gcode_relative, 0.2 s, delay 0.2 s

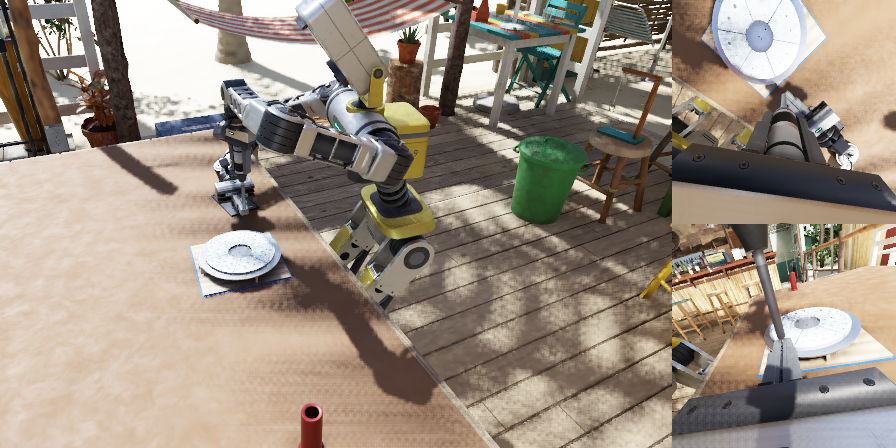R 379 -34 78, -14 98 -13, 99 14 0, 1. L 379 -23 223, -1 1 -100, 62 -79 -1, 33. Base. Camera 498 1232 873, -25 -79 -55, -96 28 4

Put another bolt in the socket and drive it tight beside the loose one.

T1 G91 G1 X0.0 Y0.0 Z0.0 A0.0 B0.0 C0.0 S0.4
T2 G91 G1 X0.2 Y0.1 Z1.5 A0.0 B0.0 C0.0 S23.2
